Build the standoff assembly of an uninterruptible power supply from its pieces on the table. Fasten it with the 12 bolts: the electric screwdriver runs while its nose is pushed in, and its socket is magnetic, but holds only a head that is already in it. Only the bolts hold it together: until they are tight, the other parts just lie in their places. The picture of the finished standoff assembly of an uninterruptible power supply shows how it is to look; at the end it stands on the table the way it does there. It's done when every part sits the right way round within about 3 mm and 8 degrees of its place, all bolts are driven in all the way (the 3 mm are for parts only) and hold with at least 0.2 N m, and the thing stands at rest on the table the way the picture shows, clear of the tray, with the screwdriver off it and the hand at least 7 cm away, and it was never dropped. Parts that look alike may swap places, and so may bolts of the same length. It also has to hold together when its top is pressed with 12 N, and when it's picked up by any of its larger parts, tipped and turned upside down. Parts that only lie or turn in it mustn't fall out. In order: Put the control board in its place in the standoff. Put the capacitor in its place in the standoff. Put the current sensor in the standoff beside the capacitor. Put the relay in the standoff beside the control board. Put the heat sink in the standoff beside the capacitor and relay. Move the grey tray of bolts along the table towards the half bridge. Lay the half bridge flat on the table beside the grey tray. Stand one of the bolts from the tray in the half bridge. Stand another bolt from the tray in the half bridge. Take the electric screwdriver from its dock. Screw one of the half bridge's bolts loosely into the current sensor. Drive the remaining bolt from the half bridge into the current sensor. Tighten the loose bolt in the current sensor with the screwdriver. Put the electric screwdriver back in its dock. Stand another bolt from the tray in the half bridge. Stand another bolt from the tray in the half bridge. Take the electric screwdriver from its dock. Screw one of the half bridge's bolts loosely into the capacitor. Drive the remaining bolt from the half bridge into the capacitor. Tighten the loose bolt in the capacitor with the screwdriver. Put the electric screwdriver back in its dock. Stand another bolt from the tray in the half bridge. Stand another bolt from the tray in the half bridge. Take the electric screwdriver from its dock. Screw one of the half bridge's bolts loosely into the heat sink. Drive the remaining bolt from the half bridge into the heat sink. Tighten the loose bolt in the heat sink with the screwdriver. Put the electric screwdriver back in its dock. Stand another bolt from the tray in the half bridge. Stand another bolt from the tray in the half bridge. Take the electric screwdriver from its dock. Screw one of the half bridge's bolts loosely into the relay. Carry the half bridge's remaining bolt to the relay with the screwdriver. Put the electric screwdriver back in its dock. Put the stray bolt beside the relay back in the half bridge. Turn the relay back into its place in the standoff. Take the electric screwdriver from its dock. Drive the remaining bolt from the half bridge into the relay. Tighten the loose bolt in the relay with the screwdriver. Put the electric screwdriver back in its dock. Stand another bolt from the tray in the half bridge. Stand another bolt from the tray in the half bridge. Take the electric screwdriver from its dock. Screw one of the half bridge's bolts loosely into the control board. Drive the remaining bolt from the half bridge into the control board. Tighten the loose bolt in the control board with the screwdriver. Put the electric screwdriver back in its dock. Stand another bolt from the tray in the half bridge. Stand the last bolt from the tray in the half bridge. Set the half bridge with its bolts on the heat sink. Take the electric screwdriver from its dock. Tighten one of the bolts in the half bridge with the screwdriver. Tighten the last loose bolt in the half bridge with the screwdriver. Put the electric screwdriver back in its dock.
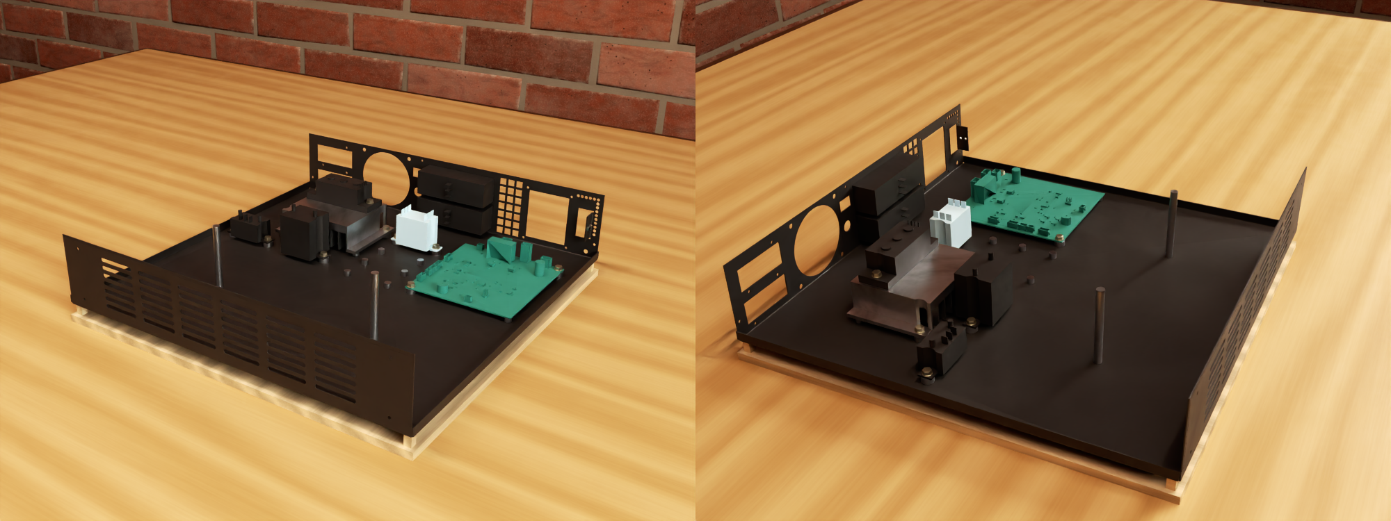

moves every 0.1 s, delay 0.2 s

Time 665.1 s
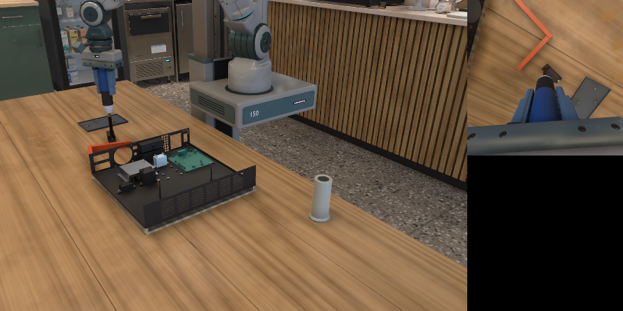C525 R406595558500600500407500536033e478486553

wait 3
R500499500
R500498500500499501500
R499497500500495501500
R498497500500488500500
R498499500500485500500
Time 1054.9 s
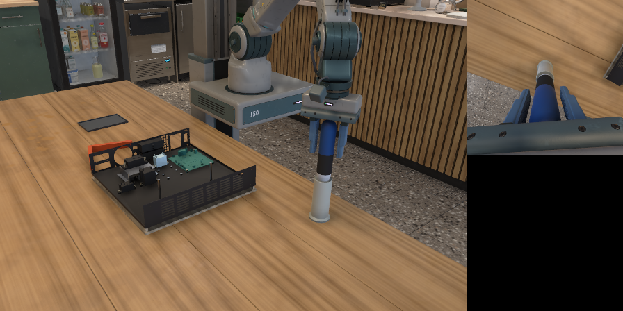C525 R550596451500600499411500546046e551501532

hold
R500501501500500500495
hold
hold
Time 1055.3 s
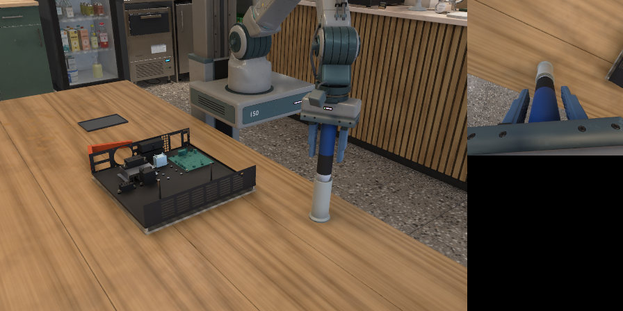C525 R550597451500600498411501546049e551502531

hold
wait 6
R500501500501500500460
R500501500501500500460
R499502500500500500490
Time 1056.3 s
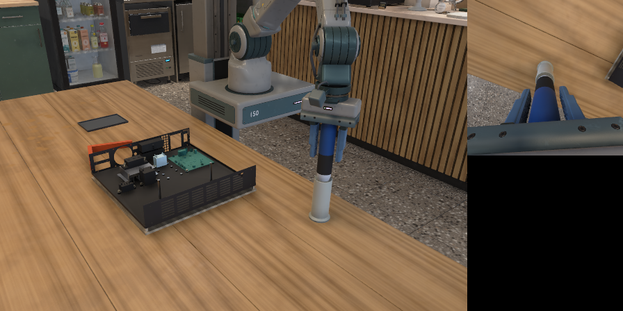C525 R550597451500600498411501546041e551502531

R499502500500500500490
R500500500500500500490
R499497500
R499490500
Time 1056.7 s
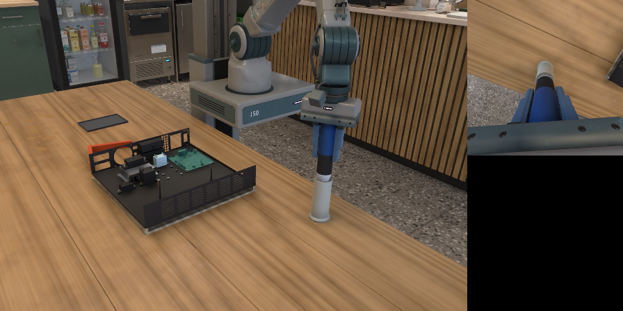C525 R550597451500600499411501545032e551502531

R499480500
R500471500
R501469500
R501469500e501492508
